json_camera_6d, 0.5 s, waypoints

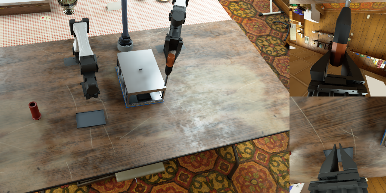R -295 -26 1564, -10 62 78, 95 -17 25, 11. L 124 -170 1428, -16 93 -34, 99 16 -2, 34. Camera 2071, 9 -62 -78
{"right": {"position": [-0.295, -0.026, 1.564], "rotation": [-0.288, -0.766, 0.575, 0.953, -0.168, 0.252], "gripper": 0.011}, "left": {"position": [0.124, -0.170, 1.428], "rotation": [-0.037, 0.337, 0.941, 0.987, 0.162, -0.019], "gripper": 0.034}}

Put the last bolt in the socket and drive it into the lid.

{"right": {"position": [-0.296, -0.026, 1.564], "rotation": [-0.286, -0.766, 0.575, 0.953, -0.167, 0.252], "gripper": 0.011}, "left": {"position": [0.126, -0.168, 1.430], "rotation": [-0.037, 0.338, 0.941, 0.987, 0.162, -0.019], "gripper": 0.024}}
